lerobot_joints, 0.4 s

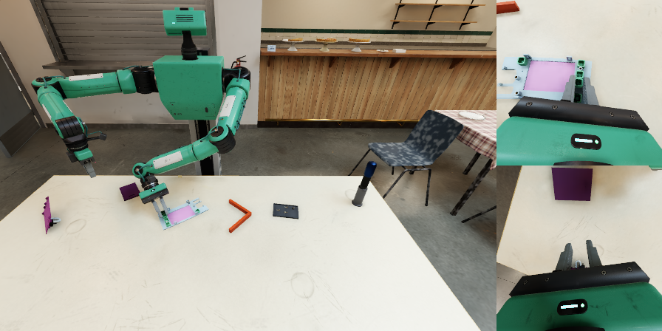R joints 90 67 -99 111 -93 82 -93, 522 -374 941, 0 0 -100, 68 73 0, 28. L joints 68 -8 -107 71 34 -99 -63, 607 -75 787, 59 45 -67, 51 -85 -13, 16. Torso joints 650. Base. Camera 1297 273 1510, -83 2 -56, 1 100 1
{"right_j1.pos": 89.7, "right_j2.pos": 67.5, "right_j3.pos": -98.6, "right_j4.pos": 111.3, "right_j5.pos": -93.3, "right_j6.pos": 81.8, "right_j7.pos": -93.0, "right_grip.pos": 25, "left_j1.pos": 68.4, "left_j2.pos": -7.8, "left_j3.pos": -107.5, "left_j4.pos": 71.3, "left_j5.pos": 34.0, "left_j6.pos": -98.6, "left_j7.pos": -63.2, "left_grip.pos": 14, "t1.pos": 650.0, "forward.pos": 0.0, "left.pos": 0.0, "turn_left.pos": 0.0}

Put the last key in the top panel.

{"right_j1.pos": 89.7, "right_j2.pos": 67.5, "right_j3.pos": -98.6, "right_j4.pos": 111.3, "right_j5.pos": -93.3, "right_j6.pos": 81.8, "right_j7.pos": -93.0, "right_grip.pos": 25, "left_j1.pos": 68.1, "left_j2.pos": -8.1, "left_j3.pos": -107.6, "left_j4.pos": 70.2, "left_j5.pos": 33.9, "left_j6.pos": -98.1, "left_j7.pos": -63.6, "left_grip.pos": 0, "t1.pos": 650.0, "forward.pos": -0.1, "left.pos": 0.2, "turn_left.pos": 0.0}
